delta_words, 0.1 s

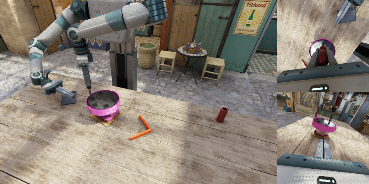R -411 605 773, 90 29 -32, -29 -12 -95, 3. L -263 451 702, 0 100 1, -27 -1 96, 30. Base. Camera 698, 1 59 81, 100 -2 0

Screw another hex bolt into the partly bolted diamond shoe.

R right 19 down 5 near 15 tipaway 3 cw 1 tipright 11 open 3 L down 3 tipaway 0 close 10 B500500500
